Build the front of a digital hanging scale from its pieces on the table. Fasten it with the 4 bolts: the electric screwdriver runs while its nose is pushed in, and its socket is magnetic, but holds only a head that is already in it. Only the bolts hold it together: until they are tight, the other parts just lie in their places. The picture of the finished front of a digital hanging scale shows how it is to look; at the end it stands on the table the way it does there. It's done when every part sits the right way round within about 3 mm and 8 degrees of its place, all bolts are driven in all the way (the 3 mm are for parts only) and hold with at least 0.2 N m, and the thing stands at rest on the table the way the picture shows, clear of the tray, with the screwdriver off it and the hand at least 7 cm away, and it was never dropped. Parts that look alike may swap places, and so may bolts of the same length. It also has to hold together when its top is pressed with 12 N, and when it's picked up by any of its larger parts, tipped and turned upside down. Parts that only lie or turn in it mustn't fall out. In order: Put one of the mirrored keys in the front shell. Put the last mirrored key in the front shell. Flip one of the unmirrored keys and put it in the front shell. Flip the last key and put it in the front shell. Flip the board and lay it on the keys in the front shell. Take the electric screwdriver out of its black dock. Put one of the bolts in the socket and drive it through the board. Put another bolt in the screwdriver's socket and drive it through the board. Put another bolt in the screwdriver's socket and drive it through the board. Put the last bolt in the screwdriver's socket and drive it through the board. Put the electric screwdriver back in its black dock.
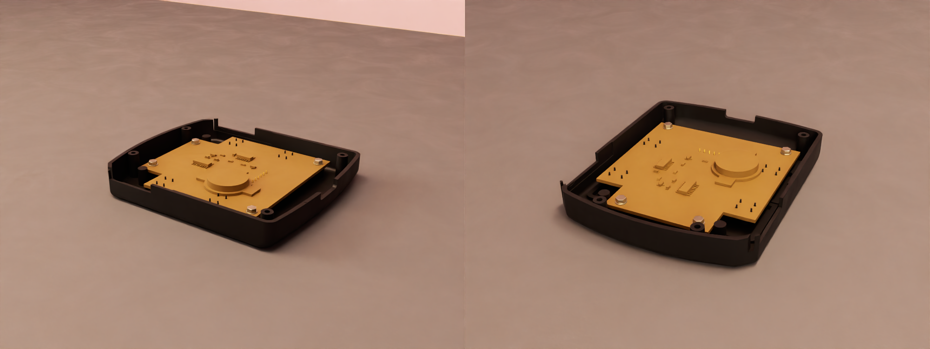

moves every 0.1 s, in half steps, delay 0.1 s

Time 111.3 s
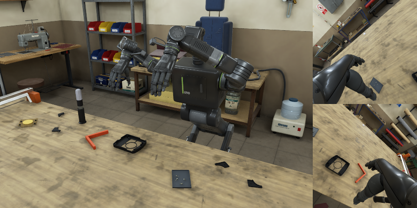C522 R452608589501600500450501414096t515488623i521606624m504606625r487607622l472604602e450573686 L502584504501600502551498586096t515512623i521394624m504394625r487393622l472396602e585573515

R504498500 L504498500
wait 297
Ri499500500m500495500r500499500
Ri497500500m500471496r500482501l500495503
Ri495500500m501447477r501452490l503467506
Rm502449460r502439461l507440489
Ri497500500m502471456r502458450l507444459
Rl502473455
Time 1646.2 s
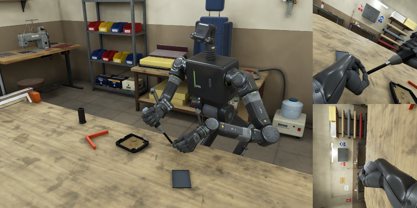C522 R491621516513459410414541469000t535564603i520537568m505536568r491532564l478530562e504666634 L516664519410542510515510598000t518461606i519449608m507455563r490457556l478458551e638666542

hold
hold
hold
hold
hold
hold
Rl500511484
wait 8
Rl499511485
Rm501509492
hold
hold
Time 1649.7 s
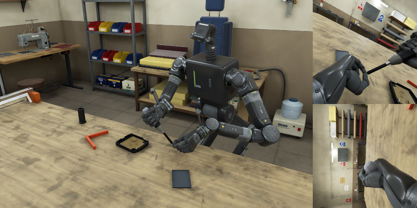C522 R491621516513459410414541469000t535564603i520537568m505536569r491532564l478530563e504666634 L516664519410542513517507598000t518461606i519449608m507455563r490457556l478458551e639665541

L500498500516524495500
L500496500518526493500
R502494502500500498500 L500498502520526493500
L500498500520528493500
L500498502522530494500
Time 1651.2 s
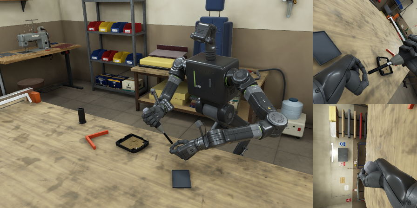C522 R492621515513458410414541469000t535564603i520537568m505536568r491532564l478530563e503665634 L517665519448529580568458559000t517461606i519449608m507455563r490457556l478458551e634638520

L496496504520526495500
L498496504520526495500
R504496502 L498496502518524493500i501505498
R504498502l499510483 L498496504516524495500
L498496504512518497500
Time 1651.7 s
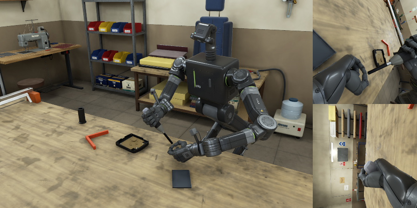C522 R492621515513459410414541469000t535564603i520537568m505536568r491532564l478530563e503665634 L517664519470514594577445533000t517461606i519449608m507455563r490457556l478458551e622641520

Li501505497
hold
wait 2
Rl500511484
Rm501508491 Lt502494497
hold
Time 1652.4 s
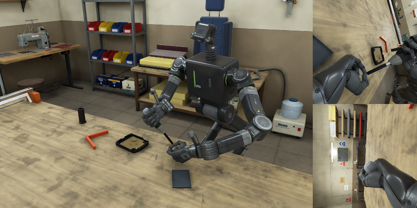C522 R492622515513459410414541469000t535564603i520537568m505536568r491532564l479530562e503665634 L517664520476510597578443526000t517461606i520449608m507455563r490457556l478458551e617642520

hold
hold
Rm500508491
hold
hold
Rm499508491
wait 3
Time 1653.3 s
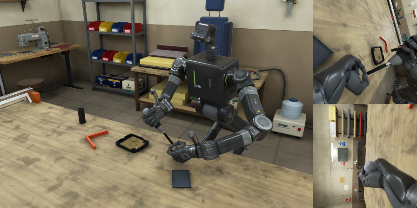C522 R492622515513459410414541469000t535564603i520537568m505536568r491532564l479530562e503665634 L517664520476510596578443526000t517461606i520449608m507455563r490457556l478458551e617642520

hold
hold
hold
Rl499510484
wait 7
Rm500508491l499511484
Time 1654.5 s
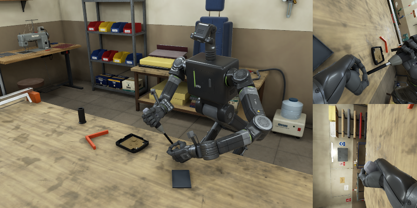C522 R492622515513459410414541469000t535564603i520537568m505536568r491532564l478530562e503665634 L517664520476510596578443526000t517461606i520449608m507455563r490457556l478458551e617642520

hold
Lt502494497
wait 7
Ri502509489
Rl500511484
hold
Lt501496498i500503498
Ri501509489 Lt501497498i500502498m500500501l500501501
Li500502499m500500502r500500501l500501502
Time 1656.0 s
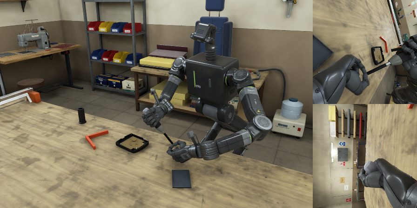C522 R492622515513459410414541469000t535564603i520537568m505536568r491532564l479530562e503665634 L517664520476510596578443526000t518461606i519449608m507455563r490457556l478458551e617642520

Rr498511488 Lt500498499m500501503r500501503
Lt500499499i500501499m500501503r500501503l501501503
Rl499511484 Lm500501503r500501503
Lm500500503r500501503l501501503
Lt500499500i500501500m500500503
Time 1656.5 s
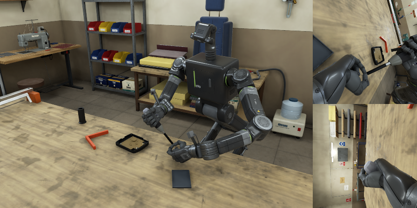C522 R492622515513459410414541469000t535564603i520537568m505536568r490532564l479530562e503665634 L517664520476510596578443526000t518461606i519448608m507457567r490458559l479460554e617642520

Lr500500502
Lm499500502l500500501
Rr499511488 Lr500500501l500500501
R498494504 Lm500500502
R496490504
R494486506 Lr500500501l500500501
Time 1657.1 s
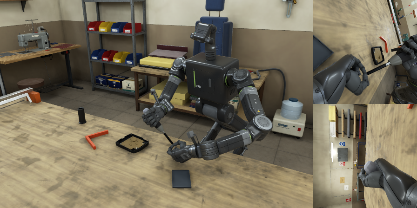C522 R492622515513459410414541469000t535564603i520537568m505536568r491532564l479530562e503665634 L517664520476510596578443526000t518461606i519448608m506457570r490459563l479460557e617642520

R490482505i501509489
R487480507
R485476507e498496496 Li500501499
R489480507
R494486506
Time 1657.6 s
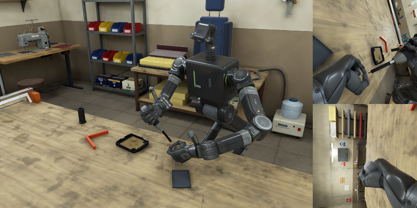C522 R489618516513459410414541469000t535564603i520537568m505536568r491532564l479530562e502664633 L517664520476510596578443526000t518461606i519449608m507457571r490459564l479460558e617642520

hold
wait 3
Rr499512489
hold
hold
hold
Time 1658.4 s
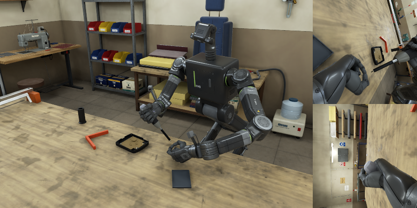C522 R488617516513459410414541469000t535564603i520537568m505536568r491532564l479530562e502664633 L517664520476510596578443526000t518461606i519449607m507457571r490459564l479460558e617642520

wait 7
Rr499511488
hold
Rl498510485
hold
hold
hold
Rl499511484
hold
Rl500511484
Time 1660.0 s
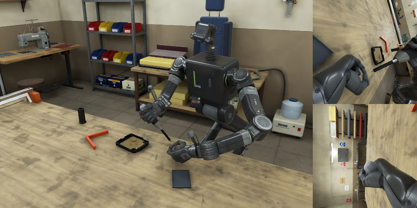C522 R488617516513459410414541469000t535564603i520537568m505536568r491532564l478530562e502664633 L517664520476510596578443526000t518461606i519449607m507457571r490459564l479460558e617642520

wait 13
Rl499510484
hold
hold
hold
hold
hold
hold
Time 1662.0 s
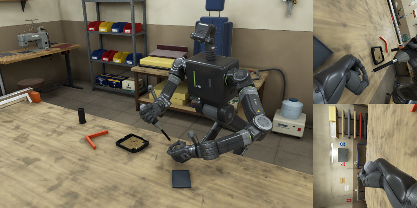C522 R488617516513459410414541469000t535564603i520537568m505536568r491532564l478530562e502664633 L517664520476510596578443526000t518461606i519449607m507457571r490459564l479460558e617642520

hold
hold
Rr498511488
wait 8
Rr499511489
Rl500511484
hold
hold
hold
hold
hold
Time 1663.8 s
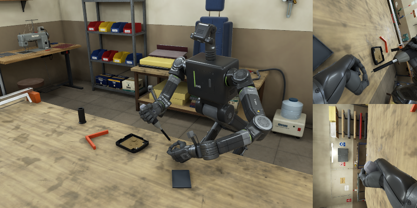C522 R488617516513459410414541469000t535564603i520537568m505536568r491532564l479530562e502664633 L517664520476510596578443526000t518461606i519449607m507457571r490459564l479460558e617642520

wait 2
Rr499511488
Rl499510484
hold
R500496504 L500498504498500500500
R497496510502498502500 L494498506494500502500t500501500i500498500m500500501r500501501
R493496518504494506500e489504515 L485498509488502505500t500504500i499494500m500500502r500500502l500500501
R488496529505490512500 L475496516477504508500t500505500i499492500r500500502
R483496541505488516500 L466494522469506512500t500504500i499493500m499500502l500501502
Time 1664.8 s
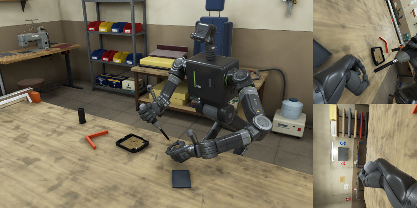C522 R488617518516460410414540467000t535564603i520537568m505536568r491532564l478530562e501664635 L515665520476515596580446528000t518463606i519445607m507457573r490459565l478460558e616642520

R479494551506484522500 L456490527459506515500
R478494557506480526500e425476573 L448488533451508517500
R476492561506478530500e426472579 L441488536445508514500
R478492563506478530500e432468580 L441488536443508512500
R478492561504478530500 L443490538443508508500
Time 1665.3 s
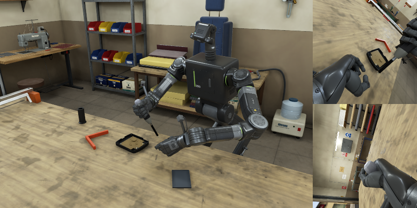C522 R483617530536469412413524456000t535564603i520537568m505536568r491532564l478530562e487662649 L503664527479546586587469538003t518466606i518440607m506457574r490459566l478461560e611640519

R478496563504478530500 L443492538441508506500
R478500563502478530500 L443496538444508502500
R478502565500476532500 L443498538442508498500
R478504563500476530500 L443498538444508494500
R476506561498478530500 L445498536444508492500
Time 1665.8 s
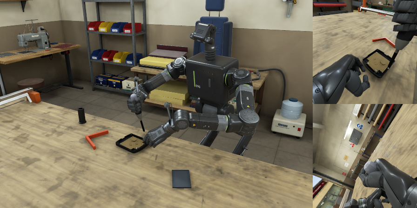C522 R479618545558482420419503441000t535564603i520537568m505536568r491532564l478530562e471648670 L489664534483581557590490541003t518466606i518440607m506457574r490459566l478461560e601634519

R478510553498482526500 L452500531453506491500
R483512543499484522500 L458500525459506491500e437470514
R490510529499488516500 L471502516470504494500
R495508518499492512500 L481502511480502497500
R499504508 L494500506
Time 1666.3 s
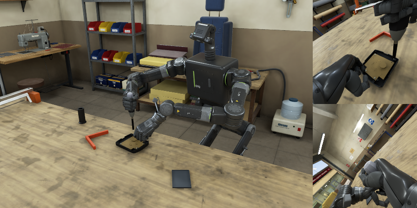C522 R474621556570491429428488431000t535564603i520537568m505536568r491532564l478530562e464631683 L479665540491596527592498539003t518466606i518440607m506457574r490459566l478461560e585626521

Rl500511484 L500498502496500500500
Ri500509489
R506498500502500502500
R504498500
Ri501509489
hold
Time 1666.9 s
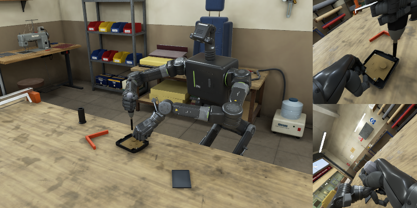C522 R474622556570493429429487431000t535564603i519537568m505536568r491532564l479530562e463630684 L478665540491597524592498539003t518466606i518440607m506457574r490459566l478461560e583626522

hold
Rm501508491
hold
hold
Rm500508491l499510484
hold
Ri502509489
hold
hold
hold
Rm499508491
Ri501509489
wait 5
Rm500508491
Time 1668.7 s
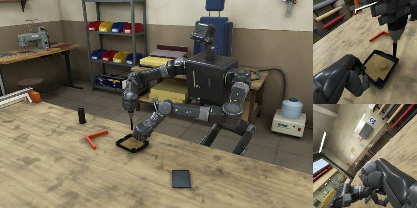C522 R474622556570493429429487431000t535564603i520537568m505536568r491532564l478530562e463630684 L478665540491597525592498539003t518466606i518440607m506457574r490459566l478461560e583626522

hold
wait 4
Rl500511484
hold
hold
hold
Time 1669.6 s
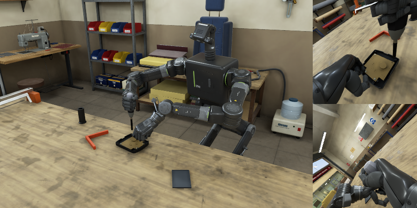C522 R474622556570493429429487431000t535564603i520537568m505536568r491532564l479530562e463630684 L478665540491597525592498539003t518466606i518440607m506457574r490459566l478461560e583626522

hold
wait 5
Rl499510484
hold
hold
hold
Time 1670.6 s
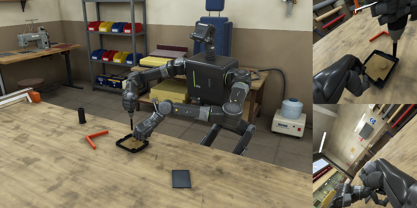C522 R474622556570493429429487431000t535564603i520537568m505536568r491532564l478530562e463630684 L478665540491597525592498539003t518466606i518440607m506457574r490459566l478461560e583626522

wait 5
R504498500
R504504498r499511489
R504512494
R505522492
R505524492
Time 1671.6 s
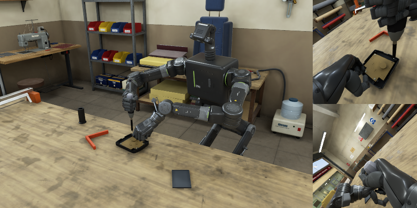C522 R474624556570493429429487431000t535564603i520537568m505536568r491532564l478530562e463631683 L478665540491597525592498539003t518466606i518440607m506457574r490459566l478461560e583626522

R502522496
R502514498
R504508498
hold
R504500500
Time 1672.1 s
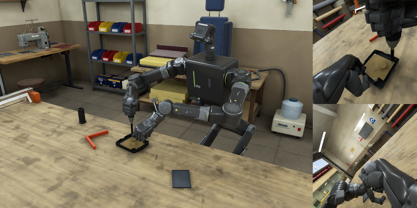C522 R474629555570493429429487431000t535564603i520537568m505536568r491532564l478530562e464634682 L478665540491597525592498539003t518466606i518440607m506457574r490459566l478461560e583626522

Rl500511484
hold
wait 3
R502496500
hold
hold
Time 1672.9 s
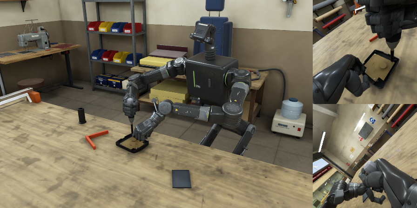C522 R474629554570493429429487431000t535564603i520537568m505536568r491532564l479530562e465635682 L478665540491597525592498539003t518466606i518440607m506457574r490459566l478461560e583626522

Ri500509489
Rl499510484
Rm501508491
Ri501509489
hold
Rm500508491
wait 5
Ri502509489
Rm499508491
Rr498511488
hold
hold
Ri501509489
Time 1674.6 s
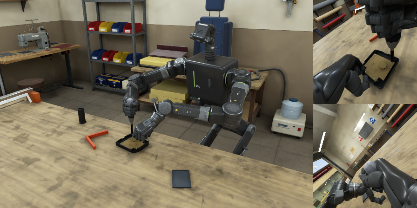C522 R474629554570493429429487431000t535564603i520537568m505536568r491532564l478530562e464635682 L478665540491597525592498539003t518466606i518440607m506457574r490459566l478461560e583626522

hold
Rm500508491
hold
Rl500511484
hold
Rr499511488
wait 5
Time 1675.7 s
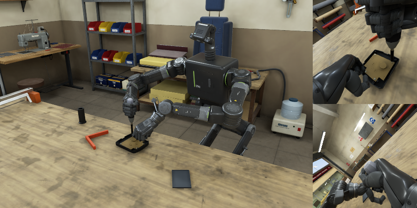C522 R474629554570493429429487431000t535564603i520537568m505536568r491532564l479530562e464635682 L478665540491597525592498539003t518466606i518440607m506457574r490459566l478461560e583626522

hold
hold
hold
hold
Rl499510484
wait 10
Rr499512489
hold
hold
hold
hold
hold
Rm501508491
R502500500
R502502500
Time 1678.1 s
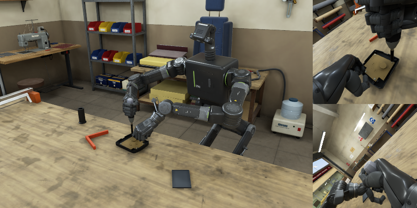C522 R474629554570493429429487431000t535564603i520537568m506536568r491532564l478530562e464635682 L478665540491597525592498539003t518466606i518440607m506457574r490459566l478461560e583626522

R504504500m500508491r499511488
R504502500
R504502500
R502502500
R502504502l500511484
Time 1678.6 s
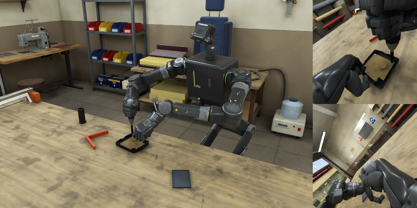C522 R474630554571493429429487431000t535564603i520537568m506536568r491532564l478530562e465635682 L478665540491597525592498539003t518466606i518440607m506457574r490459566l478461560e583626522

R502496500m499508491
hold
hold
hold
hold
hold
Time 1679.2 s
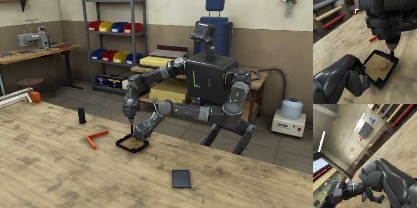C522 R474631554570493429429487431000t535564603i520537568m505536568r491532564l479530562e465635682 L478665540491597525592498539003t518466606i518440607m506457574r490459566l478461560e583626522

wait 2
Rm500508491
hold
R502498502500500502500
R502500502l499510484
hold
R502500500
R502502500
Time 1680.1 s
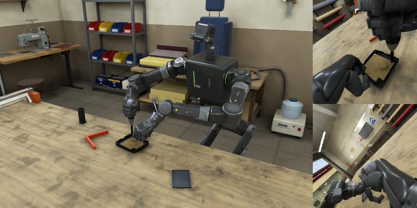C522 R474631555570493429429487431000t535564603i520537568m505536568r491532564l478530562e465636682 L478665540491597525592498539003t518466606i518440607m506457574r490459566l478461560e583626522

Rr498511488
R504502500
R504500502
hold
R502496500
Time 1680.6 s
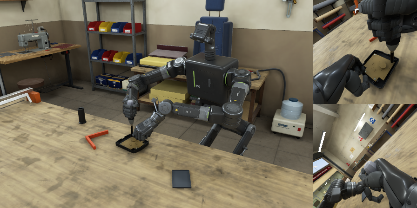C522 R474632555570493429429487431000t535564603i520537568m505536568r491532564l478530562e465636682 L478665540491597525592498539003t518466606i518440607m506457574r490459566l478461560e583626522

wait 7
Rr499511488
hold
hold
hold
R502502498 L504494498
R502508498l500511484 L504492498
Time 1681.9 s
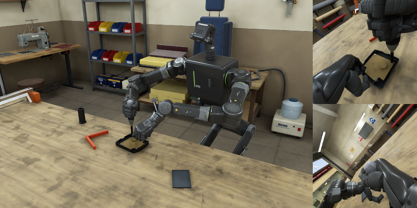C522 R474632555570493429429487431000t535564603i520537568m505536568r491532564l478530562e465636682 L478665540491597525592498539003t518466606i518440607m506457574r490459566l478461560e583626522

R502512498 L506488494
R502516498 L509488489
R500520500i500509489 L511482483
R502522500 L515480479
R500522502 L518478475
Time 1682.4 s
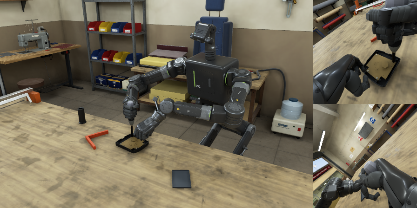C522 R474633554571494429429487430000t535564603i520537568m506536568r491532564l479530562e465636681 L480662538491597524592499539003t518466606i518440607m506457574r490459566l478461560e585625521

Ri501509489r499511489 L520482471
R498522502 L522484465
R496522502 L527486460
L527488458
R496522502 L525492458
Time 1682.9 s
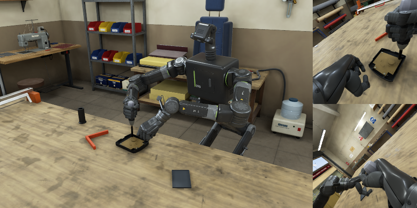C522 R475633554571495430430486430000t535564603i520537568m506536568r491532564l479530562e465636681 L486659530491597524592499539003t518466606i518440607m506457574r490459566l478461560e590623519

R496524502 L523494461
Rl499510484 L520496465
L518498471
R496524504 L514498475
L509498483
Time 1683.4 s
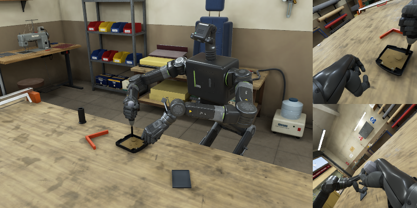C522 R475634554571495430430486430000t535564603i520537568m506536568r491532564l479530562e465636681 L491658521491597525592499539003t518466606i518440607m506457574r490459566l478461560e596623517

R496524502 L507496486e508492497
R496524502i501509489
hold
R496526502
R496526502r498511488
